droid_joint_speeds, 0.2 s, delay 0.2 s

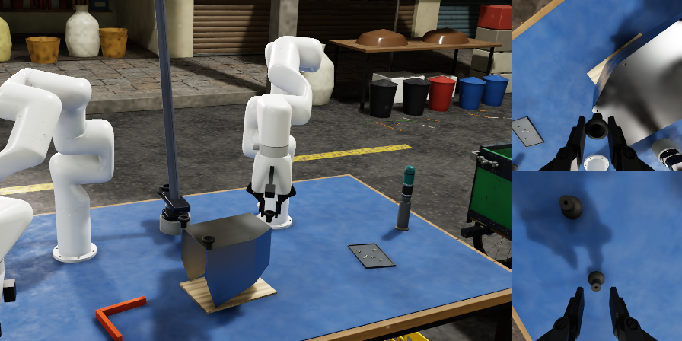R joints -7 23 -23 118 13 42 -119, 505 -584 70, 0 0 -100, -99 17 0, 34. L joints 43 -8 -12 124 -2 64 1, 430 115 236, -1 0 -100, -50 -87 0, 29. Camera 1766 -600 882, -84 42 -34, 43 90 5

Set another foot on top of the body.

[-0.02, 0.07, 0.03, 0.01, 0.04, -0.07, -0.02, 0.62, -0.01, 0.02, 0.00, 0.03, 0.00, -0.06, -0.01, 1.00]
